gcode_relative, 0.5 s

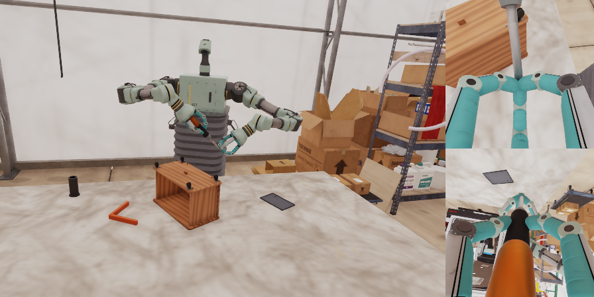R 494 68 334, -19 68 -70, -98 -6 21, 22, tips 0 -21 144, 16 8 144, -15 11 144. L 463 159 232, 27 -76 -59, -77 -54 34, 0, tips 0 6 133, 4 -5 132, -6 -3 132. Base. Camera 1869 270 705, -95 -7 -31, -9 99 6

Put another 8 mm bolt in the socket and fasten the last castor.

T1 G91 G1 X0.0 Y0.0 Z0.0 A0.0 B0.0 C0.0 S7.1
T2 G91 G1 X-6.3 Y17.4 Z-17.9 A0.0 B0.0 C0.0 S9.4
T2 M100 (thumb) 0.0 9.0 0.1
T2 M100 (index) 7.1 -4.5 0.9
T2 M100 (middle) -6.5 -3.3 0.8
